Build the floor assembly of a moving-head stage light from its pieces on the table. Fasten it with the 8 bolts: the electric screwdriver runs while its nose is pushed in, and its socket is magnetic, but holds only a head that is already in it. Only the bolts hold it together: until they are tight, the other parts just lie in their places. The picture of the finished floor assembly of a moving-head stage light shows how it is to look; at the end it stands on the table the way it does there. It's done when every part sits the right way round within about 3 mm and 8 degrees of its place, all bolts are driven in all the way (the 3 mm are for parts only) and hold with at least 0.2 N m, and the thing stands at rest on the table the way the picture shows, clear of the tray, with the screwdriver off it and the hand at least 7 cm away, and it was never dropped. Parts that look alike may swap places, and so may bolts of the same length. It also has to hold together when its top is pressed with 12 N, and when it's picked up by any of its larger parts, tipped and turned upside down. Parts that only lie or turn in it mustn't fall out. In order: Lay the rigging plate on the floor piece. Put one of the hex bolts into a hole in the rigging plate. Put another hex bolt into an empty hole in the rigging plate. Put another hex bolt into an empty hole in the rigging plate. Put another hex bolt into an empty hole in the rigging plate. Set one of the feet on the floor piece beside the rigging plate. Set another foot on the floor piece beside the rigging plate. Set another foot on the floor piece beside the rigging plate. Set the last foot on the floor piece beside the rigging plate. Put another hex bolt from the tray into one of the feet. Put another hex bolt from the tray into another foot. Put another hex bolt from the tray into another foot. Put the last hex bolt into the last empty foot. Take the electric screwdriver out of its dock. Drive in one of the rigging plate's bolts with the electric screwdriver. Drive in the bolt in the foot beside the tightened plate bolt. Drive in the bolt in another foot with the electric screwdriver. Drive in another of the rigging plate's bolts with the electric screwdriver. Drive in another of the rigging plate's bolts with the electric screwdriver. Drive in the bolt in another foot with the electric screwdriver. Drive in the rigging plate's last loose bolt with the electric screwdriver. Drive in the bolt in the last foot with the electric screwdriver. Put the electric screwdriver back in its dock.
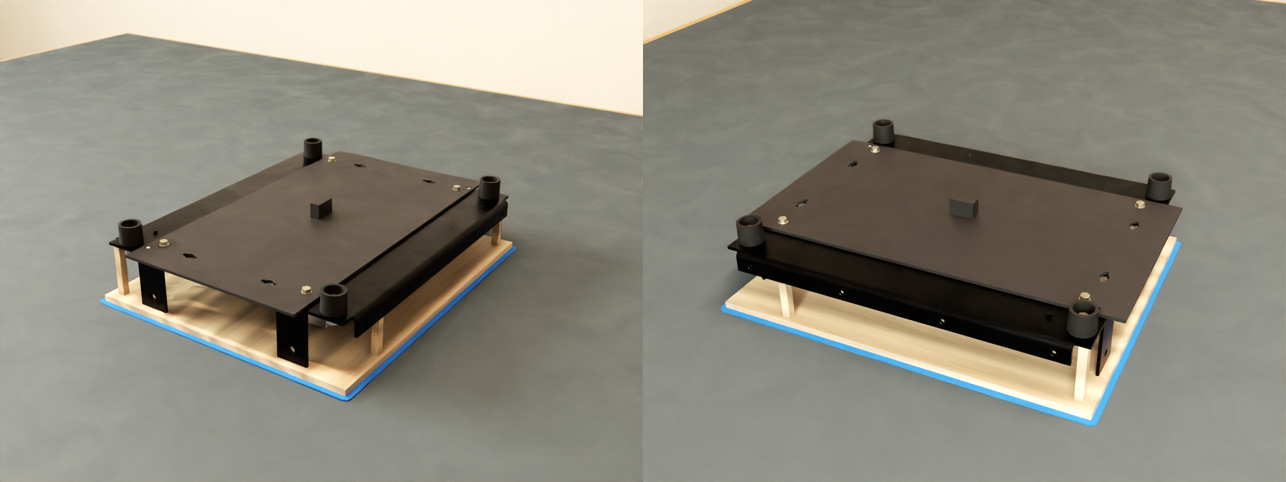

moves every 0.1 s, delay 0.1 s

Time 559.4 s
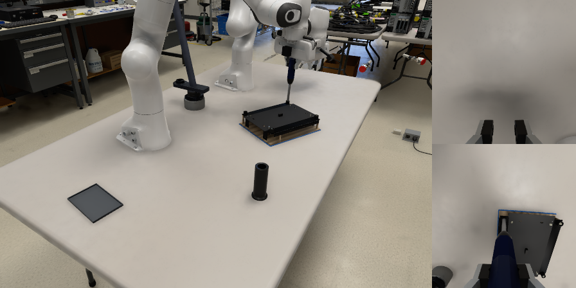C531 R580601575500600500555500416029e482504522 L626625648501600500420501439025e548491665

R502489491
R504490486
R505498484
R503502490
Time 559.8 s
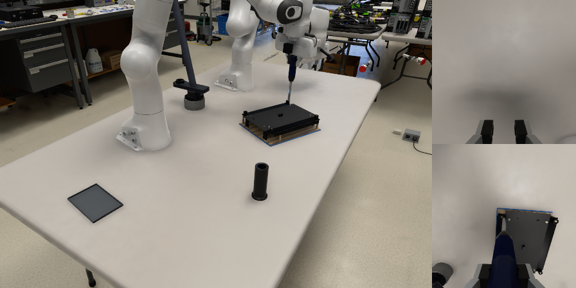C531 R581598571500600500555500416029e481503521 L626626648501600500420501439025e548491665

R501504494
hold
hold
hold
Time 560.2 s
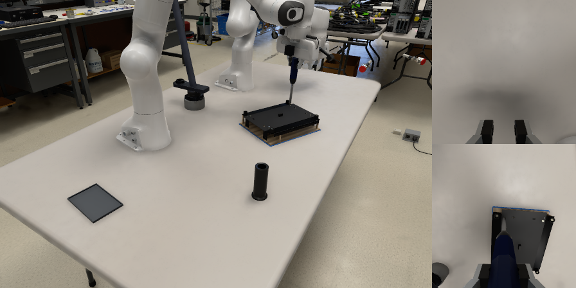C531 R582600569500600500555500416029e482503521 L626626648501600500420501439025e548491665

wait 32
R501500500
R501501499
R500502499
R500502500
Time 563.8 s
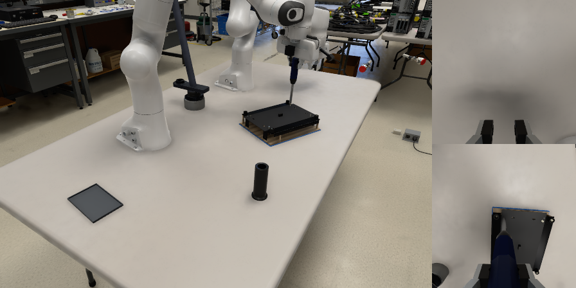C531 R582600569500600500555500416029e482503521 L626626648501600500420501439025e548491665

R500501500
hold
hold
hold
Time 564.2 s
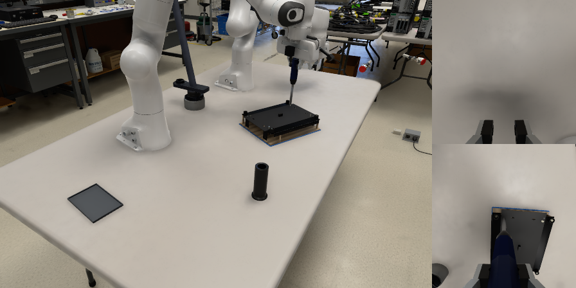C531 R582600569500600500555500416029e482504521 L626626648501600500420501439025e548491665

hold
hold
hold
hold
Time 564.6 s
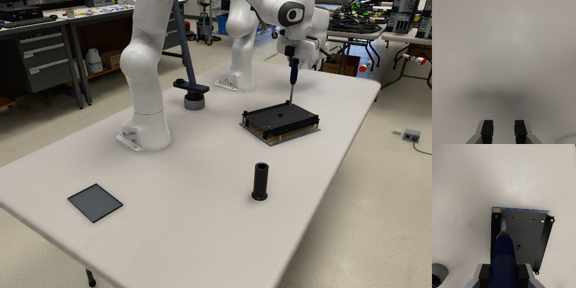C531 R582600569500600500555500416029e482504521 L626626648501600500420501439025e548491665

hold
hold
hold
hold
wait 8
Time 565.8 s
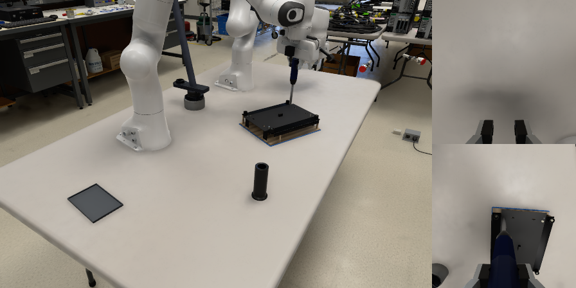C531 R582600569500600500555500416029e482503521 L626626648501600500420501439025e548491665

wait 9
R500502500
R500503500
R500504500
hold
R500504500
hold
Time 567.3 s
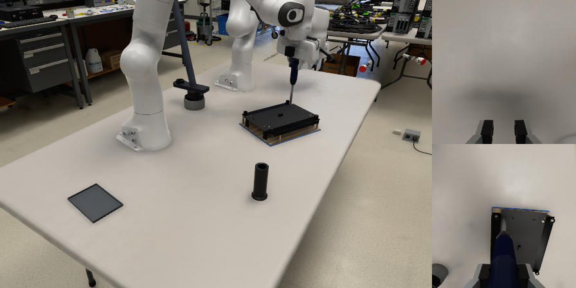C531 R582600569500600500555500416029e482504521 L626625648501600500420501439025e548491665

R500503500
R500502500
R500503500
R500504500
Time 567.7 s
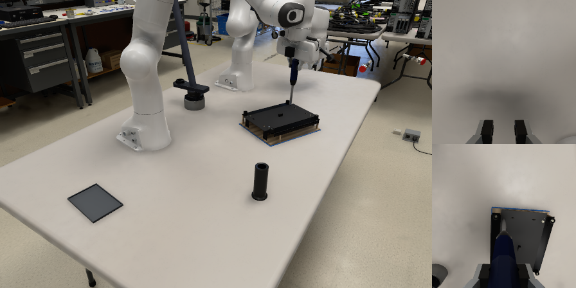C531 R582601568500600499555500416029e482504521 L626626648501600500420501439025e548491665

hold
hold
R500504500
hold
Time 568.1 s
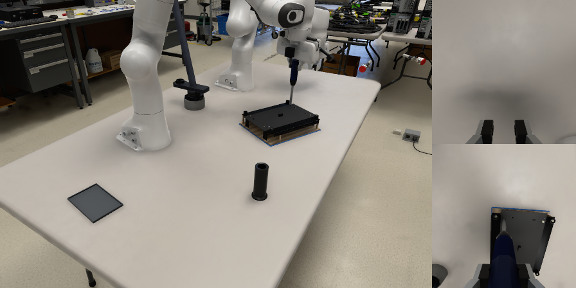C531 R582601568500600499555500416029e483504521 L626625648501600500420501439025e548491665

hold
hold
R499504500
hold
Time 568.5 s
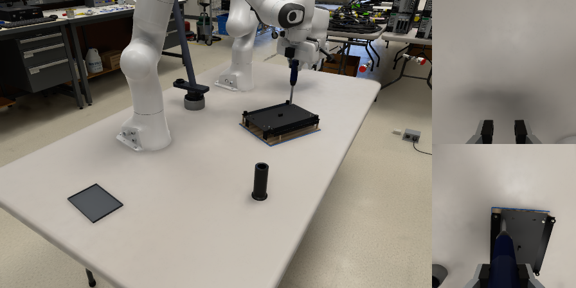C531 R582601568500600499555500416029e483504521 L626626648501600500420501439025e548491665

hold
R500504500
hold
hold
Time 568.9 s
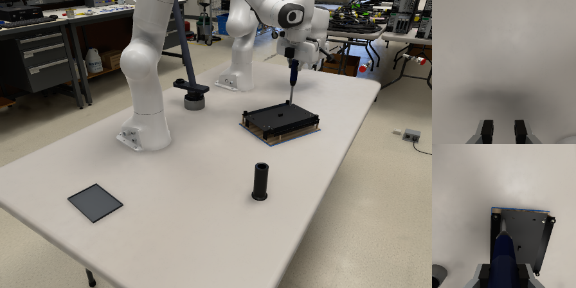C531 R582602568500600499555500416029e483504521 L626626648501600500420501439025e548491665

hold
R500504500
hold
R500505500
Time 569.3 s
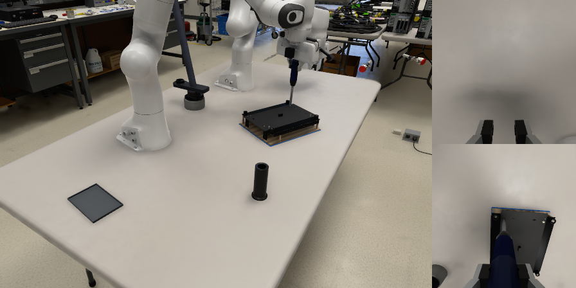C531 R582602568500600499555500416029e483504521 L626625648501600500420501439025e548491665

hold
R499504500
hold
hold
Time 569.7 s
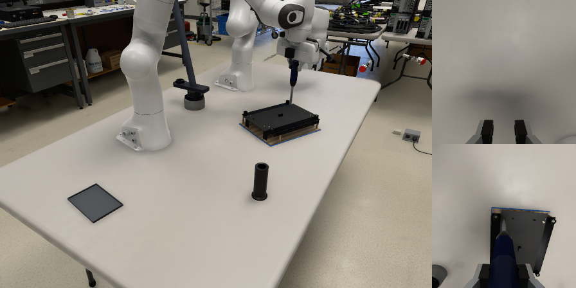C531 R582602568500600499555499416029e483504521 L626625648501600500420501439025e548491665

R500504500
R500505500
hold
hold
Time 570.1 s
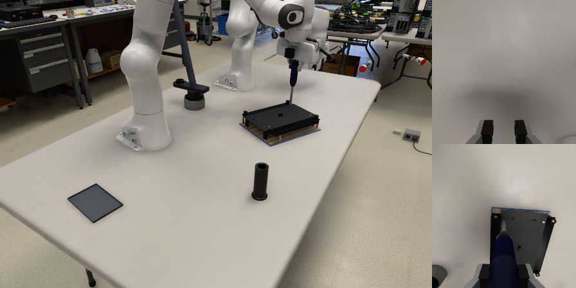C531 R582602568500600499555500416029e483504521 L626625648501600500420501439025e548491665

hold
hold
hold
hold
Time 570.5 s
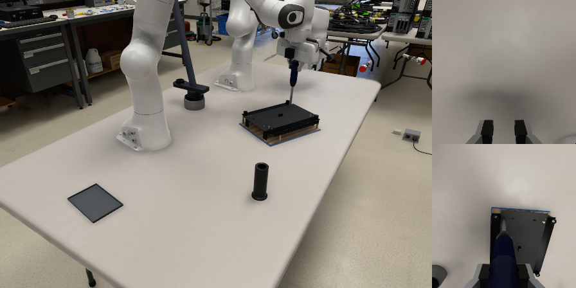C531 R582602568500600499555500416029e483504521 L626625648501600500420501439025e548491665

hold
R500505500
hold
hold
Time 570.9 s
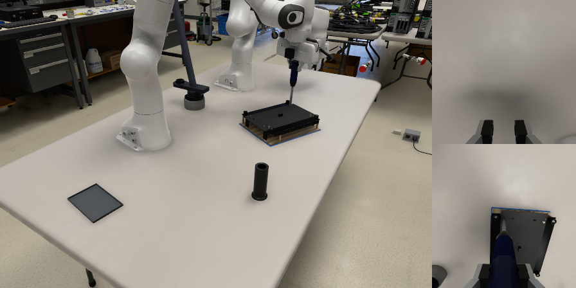C531 R582602569500600499555500416029e483504521 L626625648501600500420501439025e548491665

hold
hold
hold
hold
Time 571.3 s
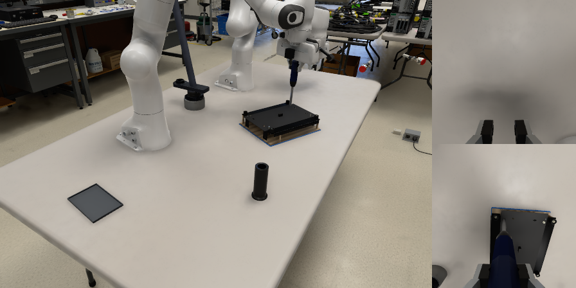C531 R582602568500600499555500416029e483504521 L626625648501600500420501439025e548491665

hold
hold
R499505500
hold
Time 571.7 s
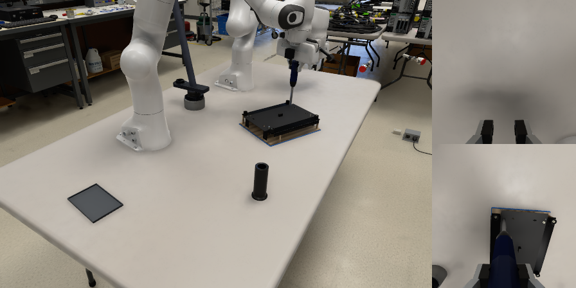C531 R582603569500600499555500416029e483504521 L626625648501600500420501439025e548491665

hold
hold
hold
hold
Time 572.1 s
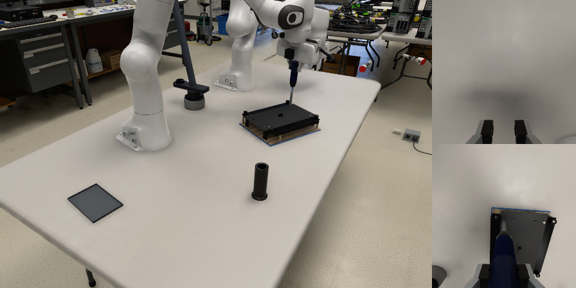C531 R582603569500600499555499416029e483504521 L626625648501600500420501439025e548491665

hold
hold
hold
hold
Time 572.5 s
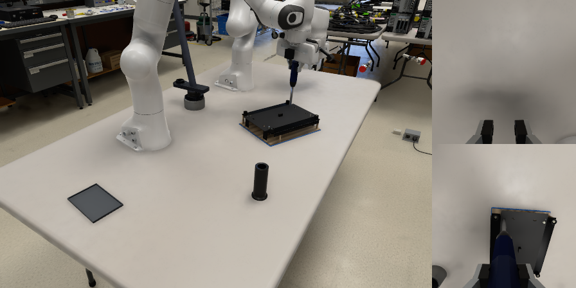C531 R582603568500600499555499416029e483504521 L626625648501600500420501439025e548491665

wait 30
R500499500
R500493500
R501487498
R503482495
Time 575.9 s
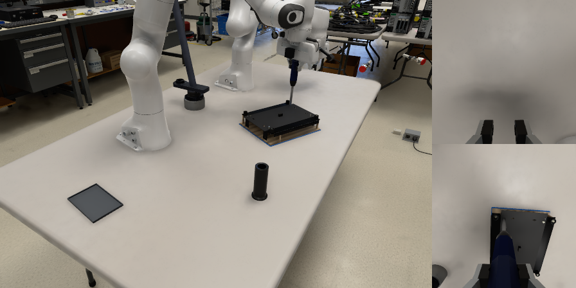C531 R582602568500600500555500416029e482504521 L626626648501600500420501439025e548491665

R510483485
R516491473
R522497462
R525497457
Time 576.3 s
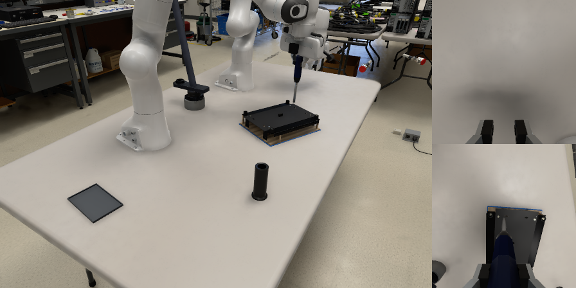C531 R587596560500600500555500416029e483504518 L626626648501600500420501439025e548491665

R524499459
R521501465
R514503476
R508504486
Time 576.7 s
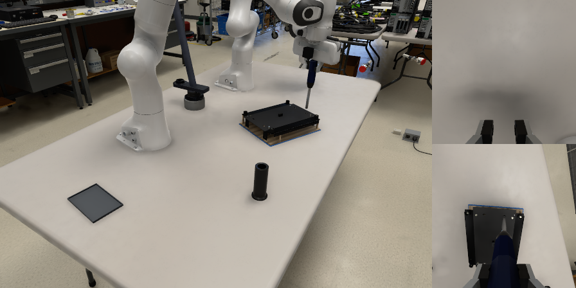C531 R596596544500600500555500416029e487507514 L626626648501600500420501439025e548491665

R504506495
R501506497
R500503499
hold
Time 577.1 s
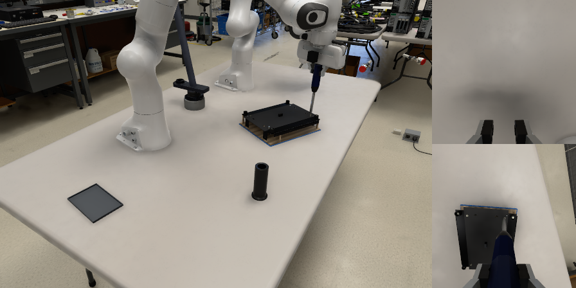C531 R597599542500600500555500416029e488507513 L626626648501600500420501439025e548491665

hold
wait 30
R500500500
R500501499
R500503499
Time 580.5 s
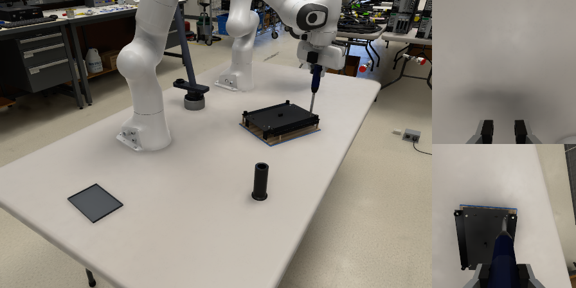C531 R597599542500600500555500416029e488507513 L626626648501600500420501439025e548491665

R500504499
R500503500
R500503500
R500502500
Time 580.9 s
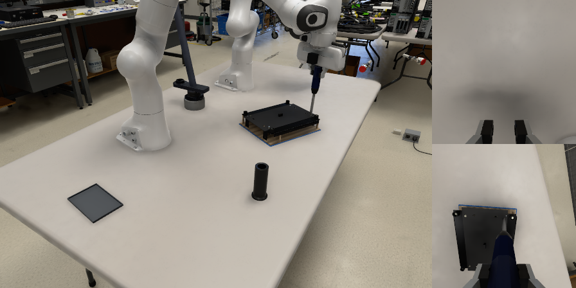C531 R598600541500600499555500416029e488508513 L626626648501600500420501439025e548491665

hold
R499501500
hold
hold
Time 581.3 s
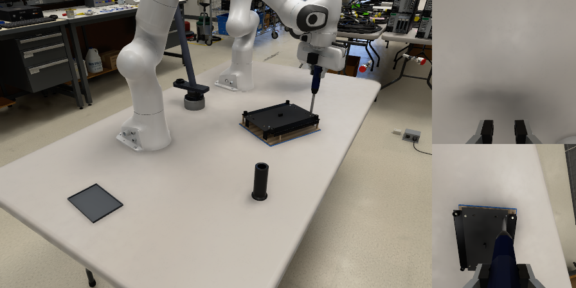C531 R597600541500600500555500416029e488508513 L626626648501600500420501439025e548491665

hold
hold
hold
hold
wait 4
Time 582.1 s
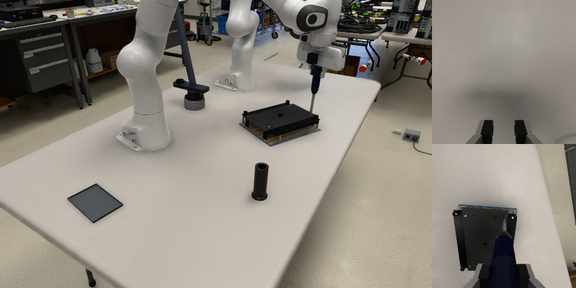C531 R597600541500600500555500416029e488508513 L626626648501600500420501439025e548491665

hold
hold
hold
hold
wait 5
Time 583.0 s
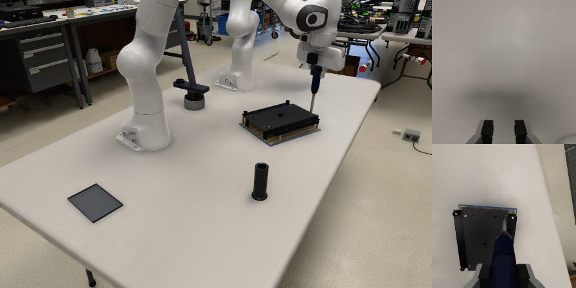C531 R597600541500600500555500416029e488508513 L626626648501600500420501439025e548491665

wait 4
R500502500
R500503500
R500504499
hold
R499504499
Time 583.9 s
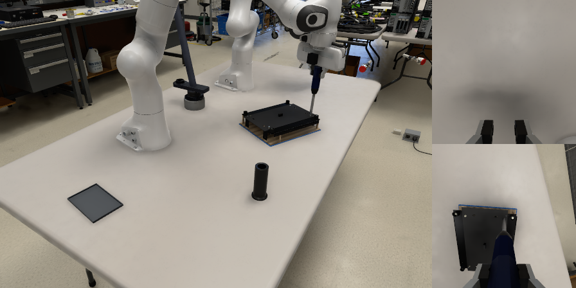C531 R597600541500600500555500416029e488508513 L626626648501600500420501439025e548491665

hold
hold
R500504500
hold
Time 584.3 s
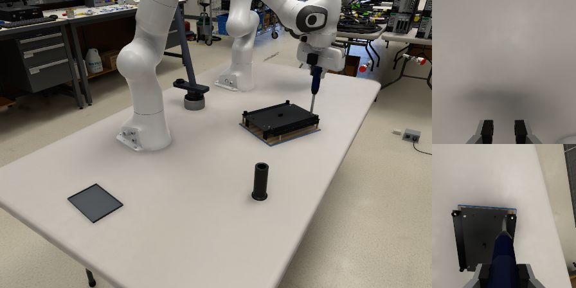C531 R597600541500600499555499416029e488508513 L626625648501600500420501439025e548491665

hold
R499504501
R499505501
hold
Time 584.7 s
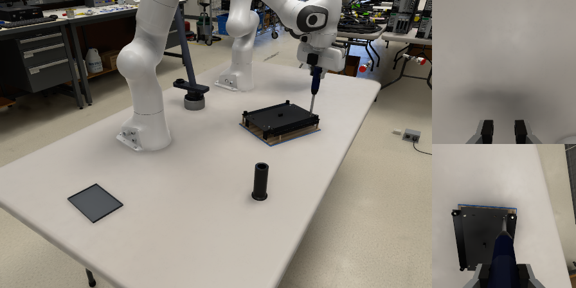C531 R598601541500600499555499416029e488508513 L626626648501600500420501439025e548491665

hold
hold
R500503500
R500504500
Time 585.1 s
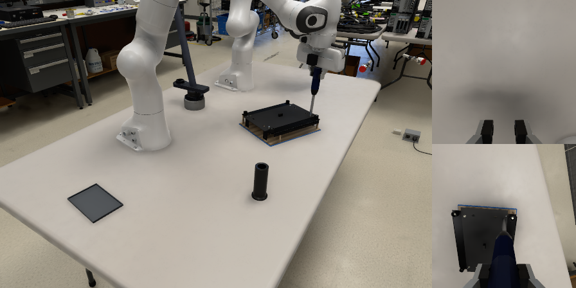C531 R597601541500600499555499416029e488508513 L626625648501600500420501439025e548491665

hold
hold
R499504500
hold
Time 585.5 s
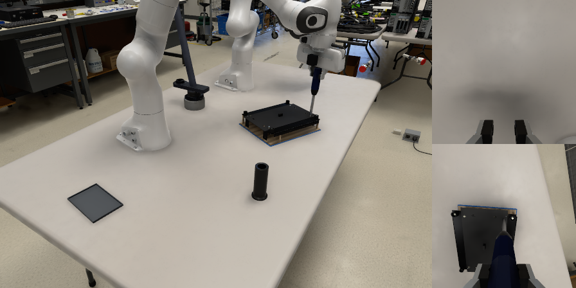C531 R597601541500600499555499416029e489508513 L626626648501600500420501439025e548491665

hold
R500504500
hold
hold
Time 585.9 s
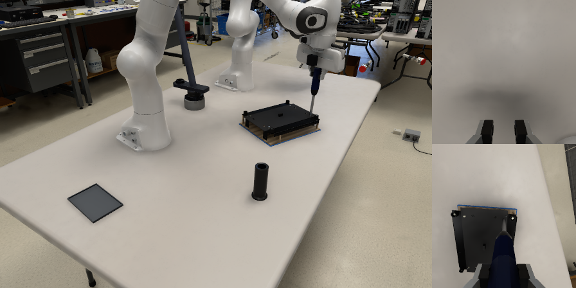C531 R597602541500600499555500416029e489508513 L626626648501600500420501439025e548491665

hold
R500504500
hold
R499504500
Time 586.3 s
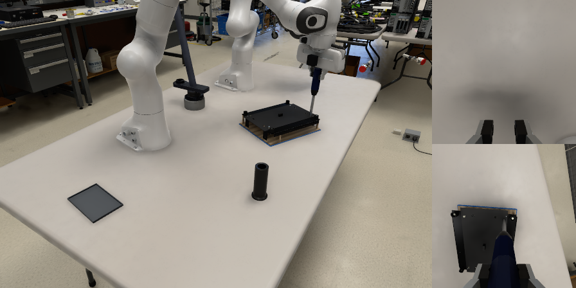C531 R597602541500600499555500416029e489508513 L626625648501600500420501439025e548491665

R499504500
hold
hold
hold
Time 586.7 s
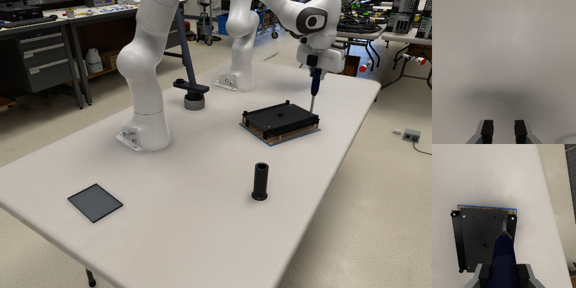C531 R597602541500600499555499416029e489508513 L626625648501600500420501439025e548491665

R500504500
hold
R500505500
R499504500
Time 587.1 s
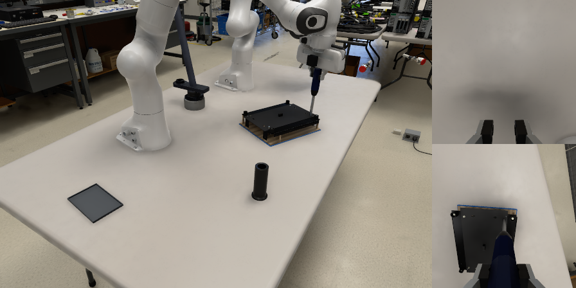C531 R597602541500600499555500416029e489508513 L626625648501600500420501439025e548491665

hold
hold
R500504500
R500505500
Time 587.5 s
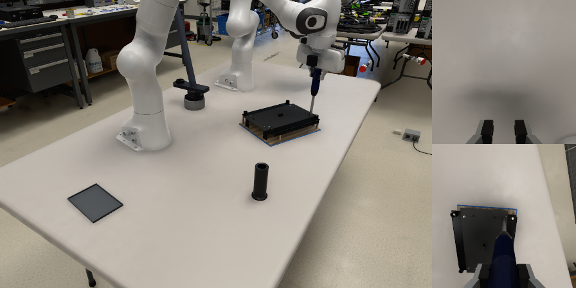C531 R597602541500600499555500416029e489508513 L626625648501600500420501439025e548491665

hold
hold
hold
hold
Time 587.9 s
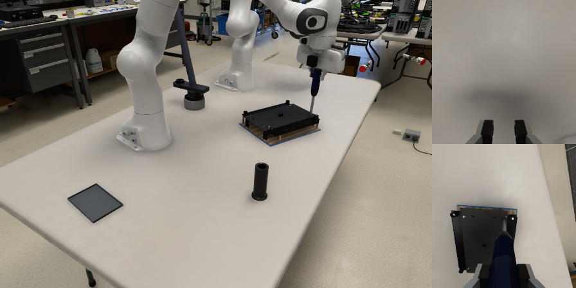C531 R597602541500600499555500416029e489508513 L626625648501600500420501439025e548491665

hold
hold
hold
hold
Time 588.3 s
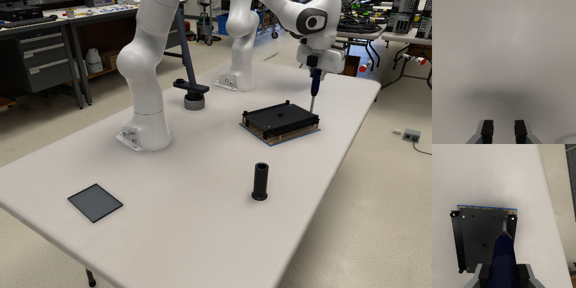C531 R597602541500600499555500416029e489508513 L626625648501600500420501439025e548491665

hold
R499504500
hold
R500504500
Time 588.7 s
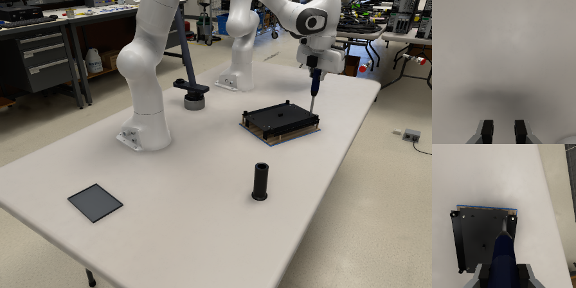C531 R597603541500600499555499416029e489508513 L626625648501600500420501439025e548491665

R500504500
hold
hold
hold
